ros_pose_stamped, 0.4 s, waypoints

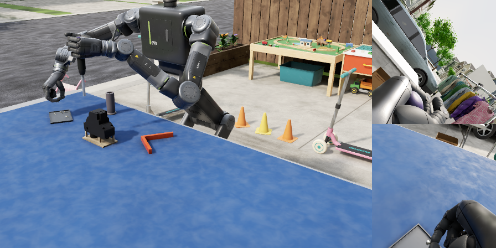R 512 -232 836, 0 34 -94, 100 -7 -2, 0, tips 18 40 106, 19 53 108, 7 44 69, -10 41 61, -22 40 56. L 573 -14 1153, 42 -90 12, -89 -43 -12, 0, tips 36 -63 103, 20 -36 70, 6 -34 69, -9 -31 65, -22 -31 60. Base. Camera 1397 1328 1423, -69 -62 -38, -66 75 0
right_pose: {position: {x: 0.5121, y: -0.2325, z: 0.8358}, orientation: {x: -0.723, y: -0.669, z: -0.118, w: 0.126}}
right_gripper: {position: 0.0000}
right_thumb: {thumb_x: 0.0176, thumb_y: 0.0401, thumb_z: 0.1057}
right_index: {index_x: 0.0189, index_y: 0.0531, index_z: 0.1078}
right_middle: {middle_x: 0.0067, middle_y: 0.0438, middle_z: 0.0690}
right_ring: {ring_x: -0.0096, ring_y: 0.0409, ring_z: 0.0615}
right_little: {little_x: -0.0216, little_y: 0.0399, little_z: 0.0556}
left_pose: {position: {x: 0.5731, y: -0.0139, z: 1.1532}, orientation: {x: 0.537, y: -0.389, z: 0.655, w: 0.363}}
left_gripper: {position: 0.0000}
left_thumb: {thumb_x: 0.0357, thumb_y: -0.0635, thumb_z: 0.1028}
left_index: {index_x: 0.0198, index_y: -0.0359, index_z: 0.0695}
left_middle: {middle_x: 0.0056, middle_y: -0.0344, middle_z: 0.0692}
left_ring: {ring_x: -0.0095, ring_y: -0.0307, ring_z: 0.0646}
left_little: {little_x: -0.0218, little_y: -0.0313, little_z: 0.0600}
base: {forward: 0.0000, left: 0.0000, turn_left: 0.000}

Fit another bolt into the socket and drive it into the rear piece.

right_pose: {position: {x: 0.5026, y: -0.2019, z: 0.8631}, orientation: {x: -0.628, y: -0.679, z: -0.207, w: 0.320}}
right_thumb: {thumb_x: 0.0183, thumb_y: 0.0415, thumb_z: 0.1055}
right_index: {index_x: 0.0190, index_y: 0.0519, index_z: 0.1067}
right_middle: {middle_x: 0.0067, middle_y: 0.0439, middle_z: 0.0692}
right_ring: {ring_x: -0.0096, ring_y: 0.0409, ring_z: 0.0616}
right_little: {little_x: -0.0213, little_y: 0.0397, little_z: 0.0549}
left_pose: {position: {x: 0.5406, y: -0.0809, z: 1.1724}, orientation: {x: 0.526, y: -0.411, z: 0.637, w: 0.385}}
left_thumb: {thumb_x: 0.0348, thumb_y: -0.0656, thumb_z: 0.1023}
left_index: {index_x: 0.0214, index_y: -0.0458, index_z: 0.0548}
left_middle: {middle_x: 0.0054, middle_y: -0.0454, middle_z: 0.0621}
left_ring: {ring_x: -0.0109, ring_y: -0.0408, ring_z: 0.0547}
left_little: {little_x: -0.0219, little_y: -0.0395, little_z: 0.0472}
base: {forward: 0.0000, left: 0.0001, turn_left: 0.000}
